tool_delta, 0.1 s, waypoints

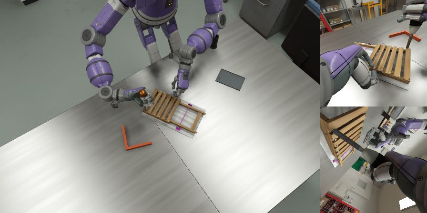R -64 928 476, 74 3 -67, 66 5 75, 0, tips 36 65 102, 20 37 70, 6 35 70, -9 32 63. L 41 1044 621, -42 90 -9, -22 0 97, 3, tips 17 -34 106, 18 -61 108, 6 -44 74, -10 -41 66. Base. Camera 1100, -3 89 45, 100 3 0

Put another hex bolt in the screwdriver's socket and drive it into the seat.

R502500500500498500500t498505496i501508484m500510487r499512490 L500499500500500500499t500500500i500501500m500500500r500500500 B500500500
